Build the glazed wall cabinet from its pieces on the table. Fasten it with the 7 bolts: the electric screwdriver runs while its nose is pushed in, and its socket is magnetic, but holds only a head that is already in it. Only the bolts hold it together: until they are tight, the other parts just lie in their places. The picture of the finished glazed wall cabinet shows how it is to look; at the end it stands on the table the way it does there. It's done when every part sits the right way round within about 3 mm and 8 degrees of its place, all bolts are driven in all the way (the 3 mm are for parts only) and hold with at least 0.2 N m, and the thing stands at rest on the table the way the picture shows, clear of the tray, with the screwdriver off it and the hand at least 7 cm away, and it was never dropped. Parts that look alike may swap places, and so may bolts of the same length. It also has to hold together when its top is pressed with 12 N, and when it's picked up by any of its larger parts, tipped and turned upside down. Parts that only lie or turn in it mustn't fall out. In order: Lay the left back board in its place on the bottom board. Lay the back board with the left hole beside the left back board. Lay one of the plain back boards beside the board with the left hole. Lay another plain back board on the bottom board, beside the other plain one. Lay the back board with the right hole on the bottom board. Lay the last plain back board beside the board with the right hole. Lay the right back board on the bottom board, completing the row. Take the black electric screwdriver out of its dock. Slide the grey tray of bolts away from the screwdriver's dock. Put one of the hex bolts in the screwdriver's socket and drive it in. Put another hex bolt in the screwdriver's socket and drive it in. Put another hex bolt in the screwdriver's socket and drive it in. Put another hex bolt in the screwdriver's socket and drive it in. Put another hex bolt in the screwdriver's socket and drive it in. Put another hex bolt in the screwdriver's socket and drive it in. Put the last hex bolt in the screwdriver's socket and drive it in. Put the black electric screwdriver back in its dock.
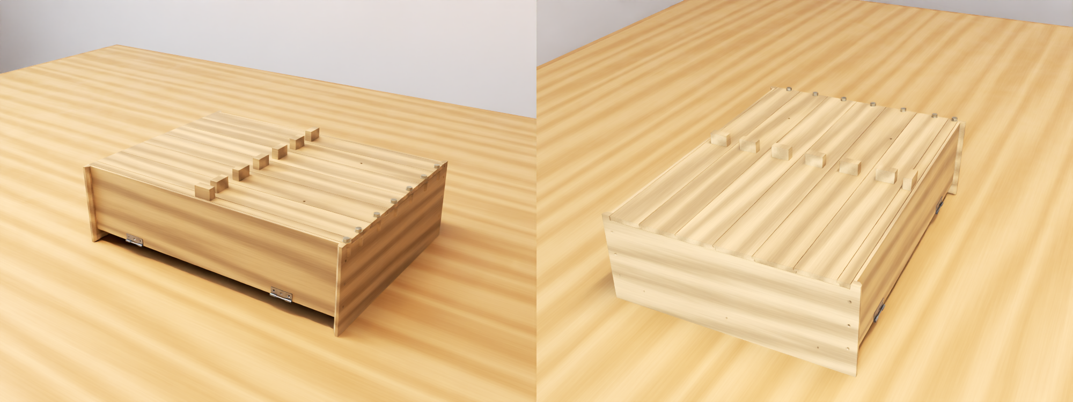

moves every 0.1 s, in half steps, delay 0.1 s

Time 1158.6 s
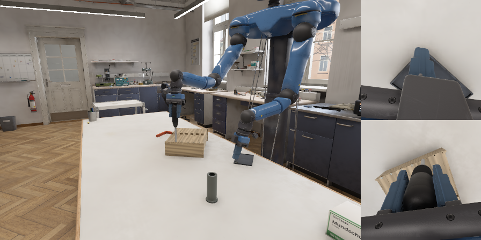C513 R489565544493598483409501541036e554517605 L570617514475597496482500598000e652540553

hold
hold
hold
hold
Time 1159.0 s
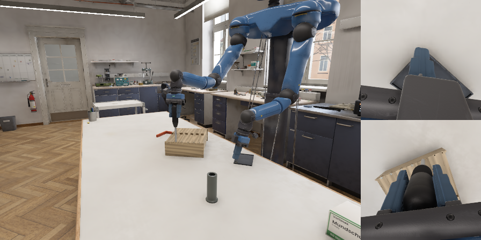C513 R489565544493598483409501541036e554517605 L570617514475597496482500598000e652540553

hold
hold
hold
hold
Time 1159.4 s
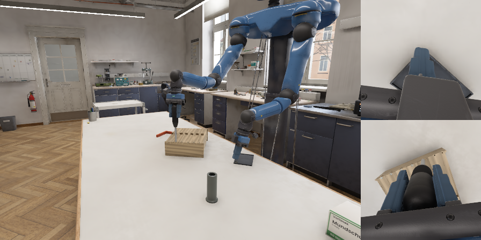C513 R489565544493598483409501541036e554517605 L570617514475597496482500598000e652540553

hold
hold
hold
hold
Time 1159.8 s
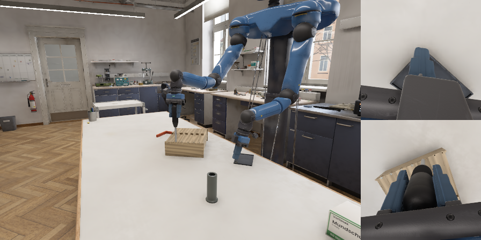C513 R489565544493598483409501541036e554517605 L570617514475597496482500598000e652540553

hold
hold
hold
hold
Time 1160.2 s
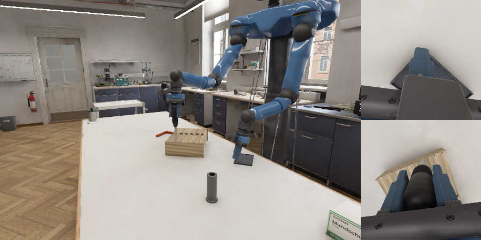C513 R489565544493598483409501541036e554517605 L570617514475597496482500598000e652540553

hold
hold
hold
hold
